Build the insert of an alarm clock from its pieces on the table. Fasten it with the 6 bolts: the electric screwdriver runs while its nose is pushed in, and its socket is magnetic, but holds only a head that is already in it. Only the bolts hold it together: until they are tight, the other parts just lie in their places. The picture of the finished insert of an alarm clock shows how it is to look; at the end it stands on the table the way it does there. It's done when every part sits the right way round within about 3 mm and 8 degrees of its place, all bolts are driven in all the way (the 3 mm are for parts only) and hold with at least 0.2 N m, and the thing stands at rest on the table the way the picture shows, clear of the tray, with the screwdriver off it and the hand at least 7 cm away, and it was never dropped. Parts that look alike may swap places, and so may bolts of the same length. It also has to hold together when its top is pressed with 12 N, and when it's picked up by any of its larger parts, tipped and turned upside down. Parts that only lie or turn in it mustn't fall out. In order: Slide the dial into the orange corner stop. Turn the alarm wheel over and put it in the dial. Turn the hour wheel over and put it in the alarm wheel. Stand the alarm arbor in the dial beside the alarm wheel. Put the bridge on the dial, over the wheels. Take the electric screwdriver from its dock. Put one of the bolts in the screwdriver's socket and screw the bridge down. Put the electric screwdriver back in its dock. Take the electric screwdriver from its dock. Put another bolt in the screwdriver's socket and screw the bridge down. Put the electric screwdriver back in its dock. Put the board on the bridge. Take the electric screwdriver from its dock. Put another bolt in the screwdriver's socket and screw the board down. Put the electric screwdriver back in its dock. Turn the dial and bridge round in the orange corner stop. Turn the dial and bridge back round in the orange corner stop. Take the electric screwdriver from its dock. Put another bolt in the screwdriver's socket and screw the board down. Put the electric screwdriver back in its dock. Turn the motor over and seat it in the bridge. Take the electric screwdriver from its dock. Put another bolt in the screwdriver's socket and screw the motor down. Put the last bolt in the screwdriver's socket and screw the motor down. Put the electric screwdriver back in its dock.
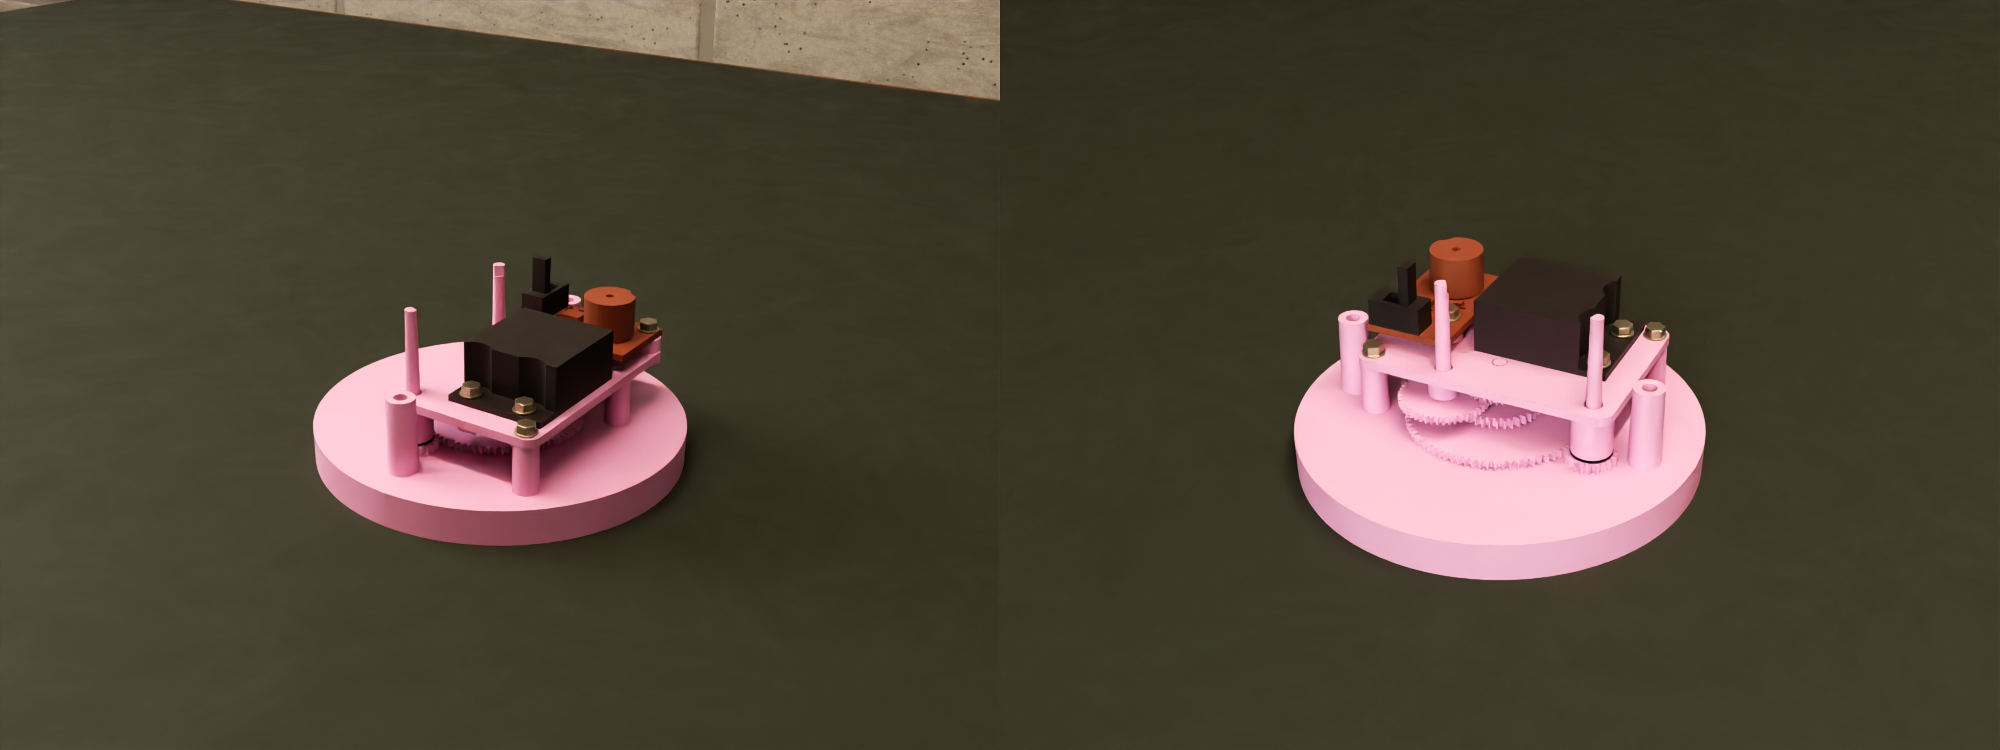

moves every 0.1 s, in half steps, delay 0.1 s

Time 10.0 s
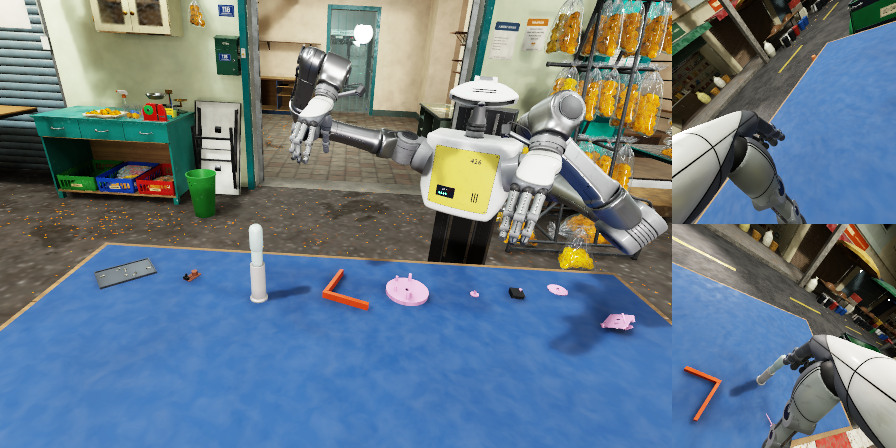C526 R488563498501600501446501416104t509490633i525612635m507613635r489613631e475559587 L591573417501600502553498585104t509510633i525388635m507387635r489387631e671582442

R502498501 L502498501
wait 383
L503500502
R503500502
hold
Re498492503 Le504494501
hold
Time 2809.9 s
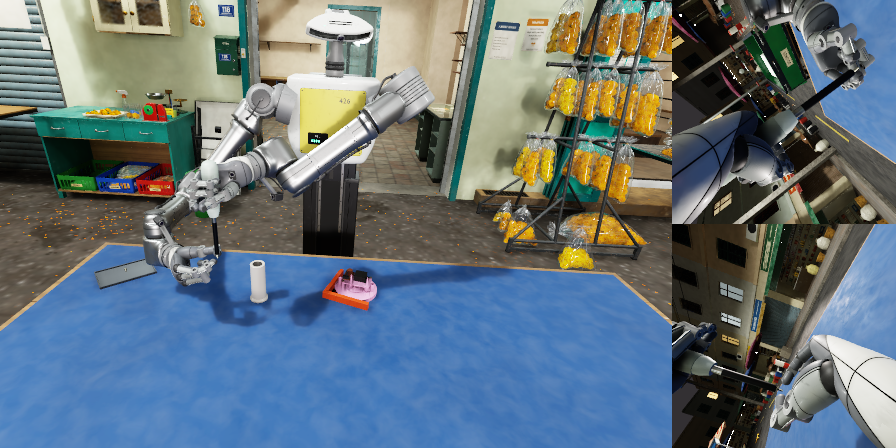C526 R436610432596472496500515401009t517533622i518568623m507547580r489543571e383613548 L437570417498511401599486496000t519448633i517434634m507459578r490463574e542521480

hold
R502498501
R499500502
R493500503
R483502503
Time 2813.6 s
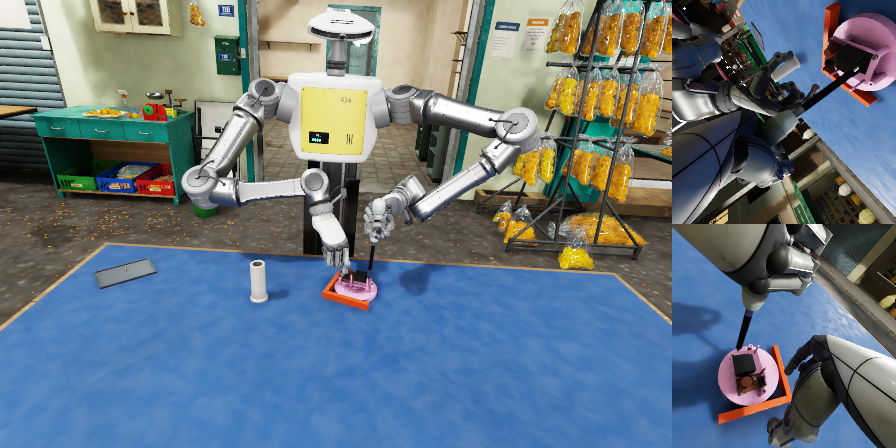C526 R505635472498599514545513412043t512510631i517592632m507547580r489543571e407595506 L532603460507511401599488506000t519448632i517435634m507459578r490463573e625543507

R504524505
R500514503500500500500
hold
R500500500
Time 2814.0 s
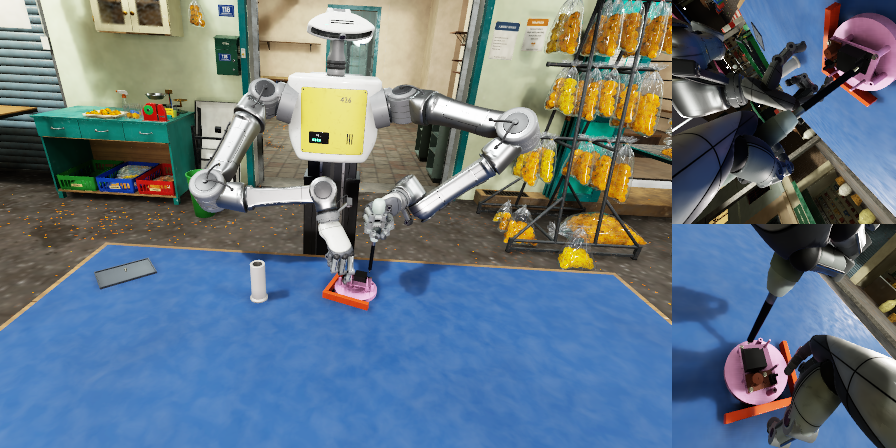C526 R507641473494599513546514412043t512510631i517592632m507547580r489543571e411597506 L532603460507511401599488506000t519448632i517435634m507459578r490463573e625543507

hold
hold
hold
hold
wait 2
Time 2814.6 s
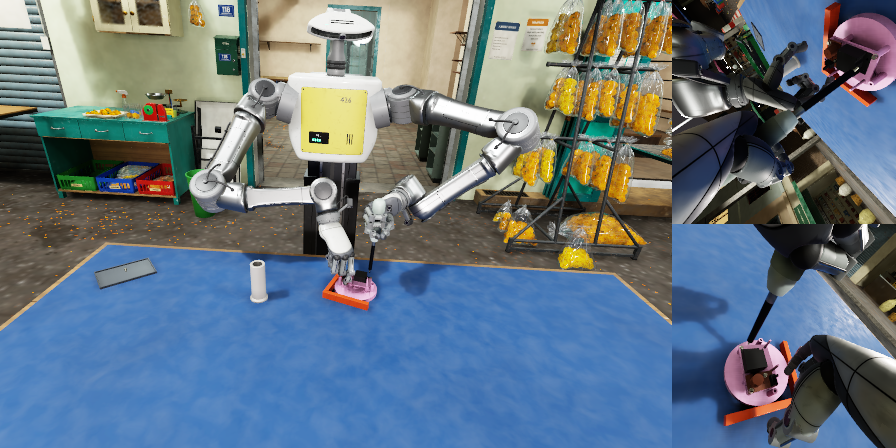C526 R507641473494599513546514412043t512510631i517592632m507547580r489543571e411597506 L532603460507511401599488506000t519448632i517435634m507459578r490463573e625543507

hold
hold
hold
hold
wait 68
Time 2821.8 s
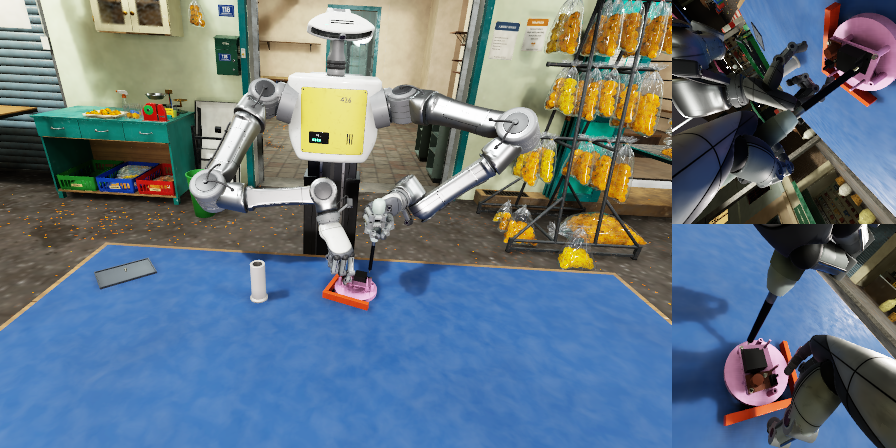C526 R507641473494599513546514412043t512510631i517592632m507547580r489543571e411597506 L532603460507511401599488506000t519448632i517435634m507459578r490463573e625543507

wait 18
L496500502
L496502502
L496504502
L496504502
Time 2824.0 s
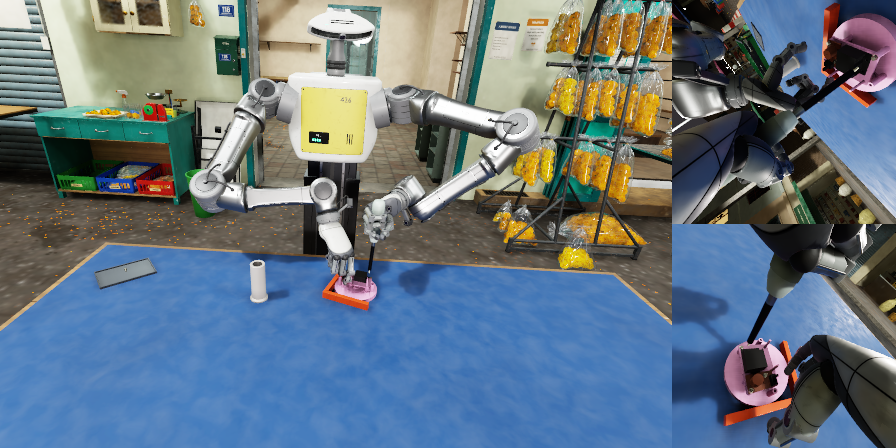C526 R507641473494599513546514412043t512510631i517592632m507547580r489543571e411597506 L532604460507512401599488506000t519448632i517435634m507459578r490463573e625543507

L496506502
L496506502
L496506502
L496506502
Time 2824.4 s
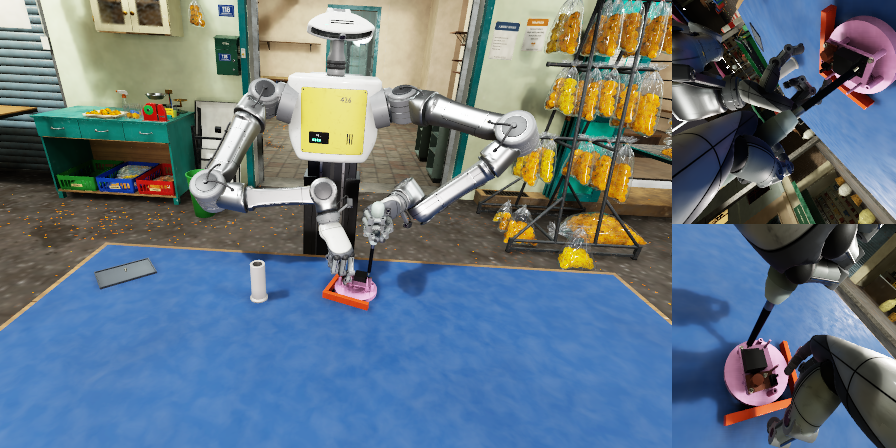C526 R507641473494599513546514412043t512510631i517592632m507547580r489543571e411597506 L532606460507511401599488506000t519448632i517435634m507459578r490463573e624545506

L498506503
L498504503
hold
hold
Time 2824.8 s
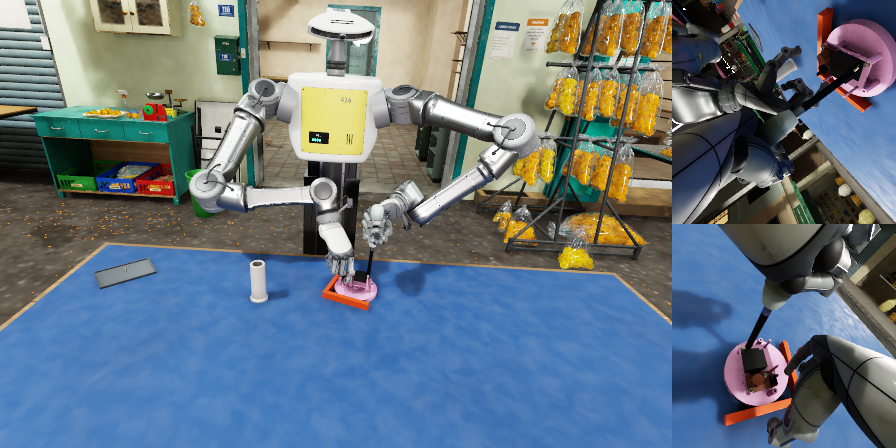C526 R507641473494599513546514412043t512510631i517592632m507547580r489543571e411597506 L531608460507512401599488506000t519448632i517435634m507459578r490463573e624547506

hold
hold
L499498502
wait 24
L497496505
hold
L498498503
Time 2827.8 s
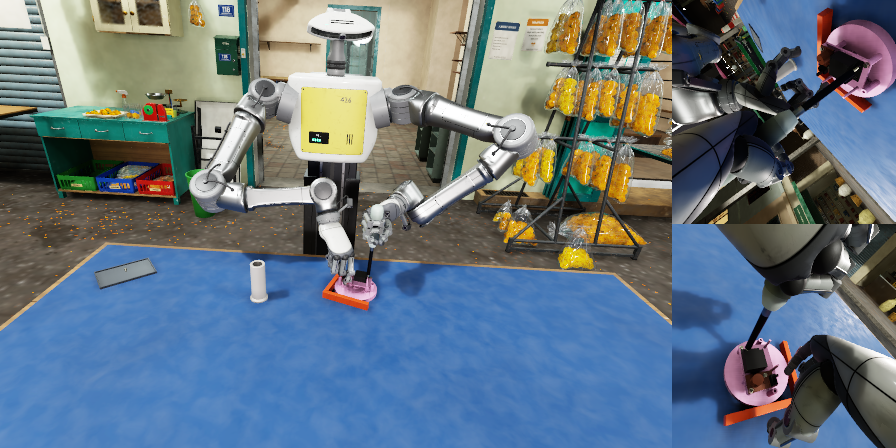C526 R507641473494599513546514412043t512510631i517592632m507547580r489543571e411597506 L531608460507512401599488506000t519448632i517435634m507459578r490463573e624547506

hold
L498498503
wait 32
L499496502
L500496500
hold
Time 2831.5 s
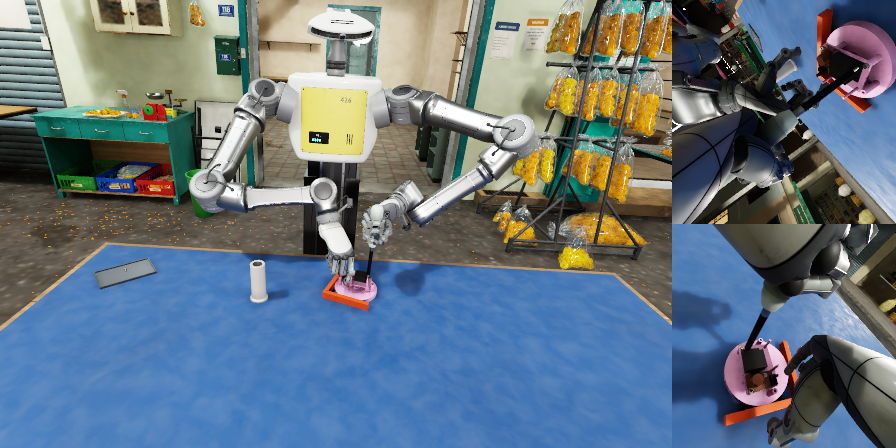C526 R507641473494599513546514412043t512510631i517592632m507547580r489543571e411597506 L531608460507512401599488506000t519448632i517435634m507459578r490463573e624547506

L499496502
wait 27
L498498503
L498500503
L498502503
hold
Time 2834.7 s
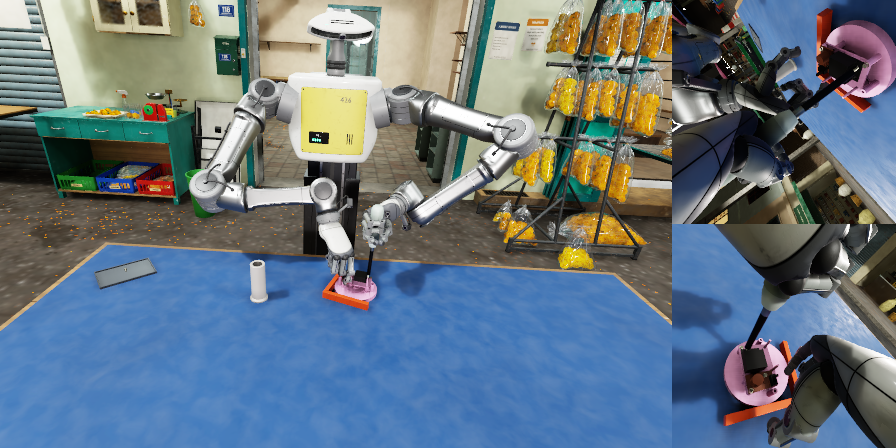C526 R507641473494599513546514412043t512510631i517592632m507547580r489543571e411597506 L532608460507512401599488506000t519448632i517435634m507459578r490463573e624547506

hold
Lt500497500
Lt500497500
Lt500497499
Lt500497499
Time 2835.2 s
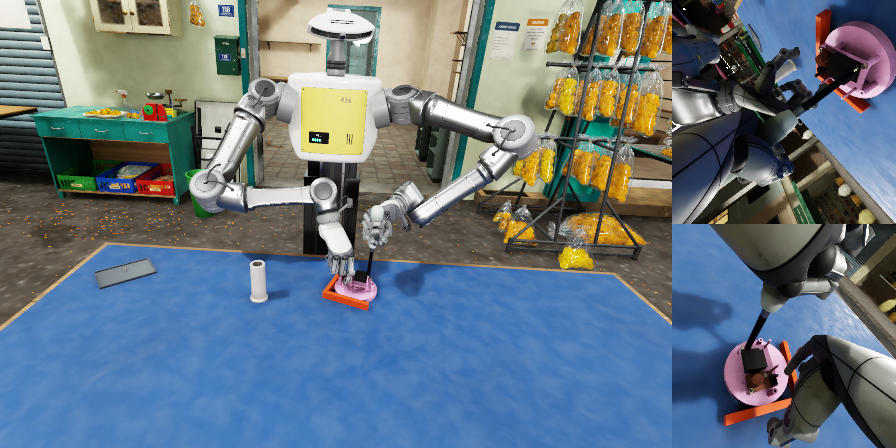C526 R507641473494599513546514412043t512510631i517592632m507547580r489543571e411597506 L532608460507511401599488506000t519448633i517434634m507459578r490463573e624547506

Lt500497499
Lt500497499
Lt500497499
Lt500497499
Lt500497499
Lt500497499
Lt500497499
Lt500497499
Lt500497499
Lt500497499
Lt500497499
Lt500497499
Lt500497499
Lt500497499
Lt500497499
Lt500497499
Lt500497499
Lt500497499
Lt500497499
Lt500497499
Lt500497499
Lt500497499
Lt500497499
Lt500497499
Lt500497499
Lt500497499
Lt500497499
Lt500497499
Lt500497499
Lt500497499
Lt500497499
Lt500497499
Lt500497499
Lt500497499
Lt500497499
Lt500497499
Lt500497499
Lt500497499
Lt500497499
Lt500497499
Lt500497499
L499498502t500497499
L499500502t500497499
L498502503t500497499
Lt500497499
L496500502t500497499
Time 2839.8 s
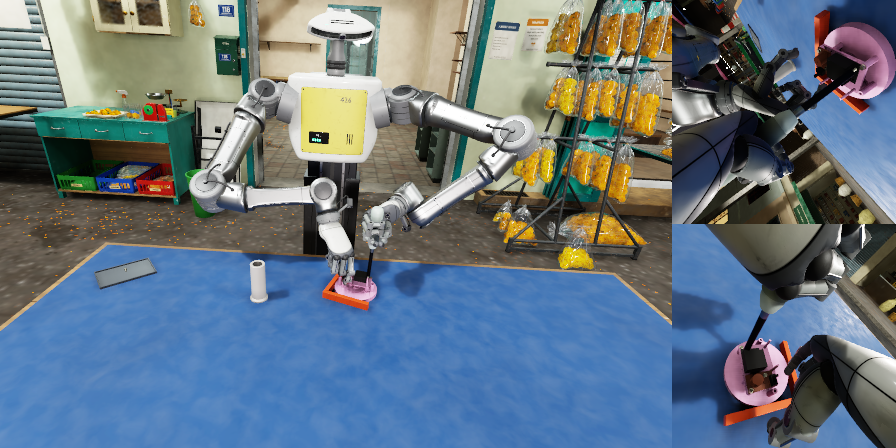C526 R507641473494599513546514412043t512510631i517592632m507547580r489543571e411597506 L532609460507511401599488506000t519448633i517434634m507459578r490463573e624548506

L496502502t500497499
Lt500497499
Lt500497499
L498498503t499498499
Lt500497499
Lt499498499
Lt499498499
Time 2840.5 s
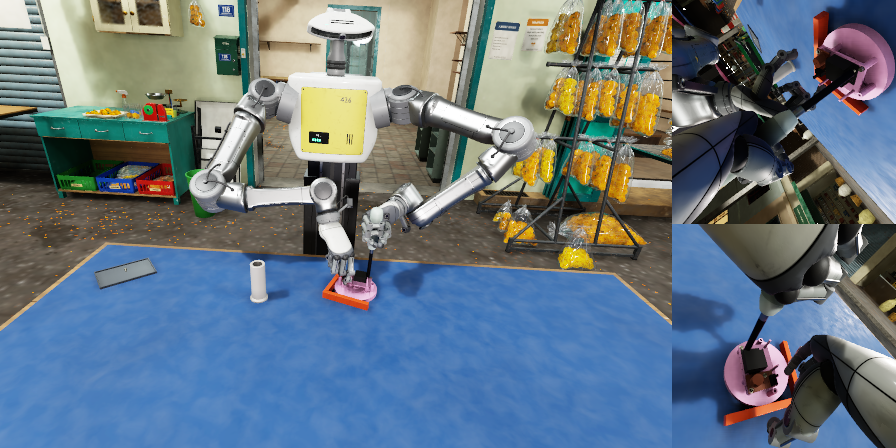C526 R507641473494599513546514412043t512510631i517592632m507547580r489543571e411597506 L531610460507512401599488506000t519448633i517434634m507459578r490463573e623548506

Lt499498499
Lt499498499
Lt499498499
Lt499498499
Lt499498499
Lt499498500
hold
hold
Lt500498499
Lt500498499
Lt500498499
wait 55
L499500502
hold
Lr500497493
hold
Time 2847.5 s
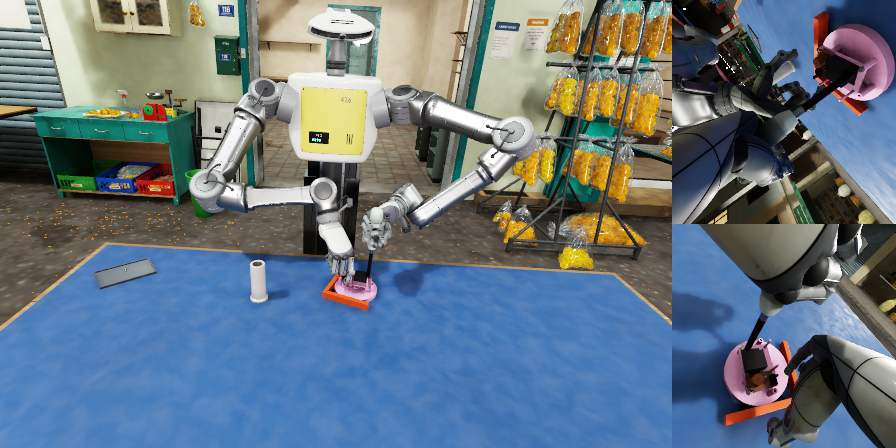C526 R507641473494599513546514412043t512510631i517592632m507547580r489543571e411597506 L531610460507512401599488506000t519448633i517434634m507459578r490463573e623548506

hold
hold
hold
hold
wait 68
